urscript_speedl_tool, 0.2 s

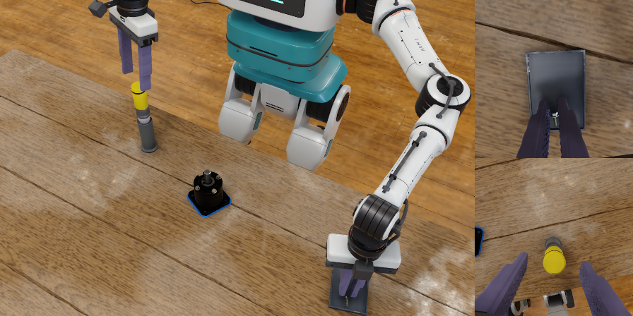R -234 704 894, -9 99 -8, -62 0 78, 70. L 234 920 466, 0 100 1, 99 0 -12, 12. Base. Camera 945, 0 74 67, 100 0 0

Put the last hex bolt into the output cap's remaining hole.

speedl(in_tool([0.000, 0.000, 0.000, 0.00, 0.00, 0.00]), a=5) # right
rq_move(115) # right
speedl(in_tool([-0.002, 0.001, 0.024, 0.00, 0.00, 0.00]), a=5) # left
rq_move(231) # left
set_base([0.000, 0.000, 0.00])
